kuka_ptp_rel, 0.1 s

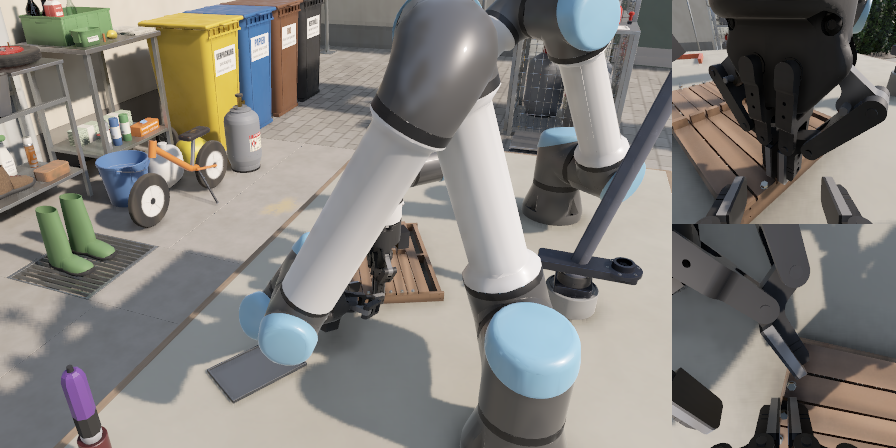R joints 49 29 100 130 91 12, 362 132 811, 2 0 -100, 61 -79 1, 5. L joints -16 19 134 95 40 25, 377 178 812, -32 -89 -34, -94 34 0, 54. Camera 72 1046 1454, 34 -82 -47, -93 -38 -2

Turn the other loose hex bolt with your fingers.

R: PTP_REL {A1 0.03, A2 0.03, A3 0.14, A4 0.19, A5 -0.07, A6 1.47}
R: GRIP(0.0)
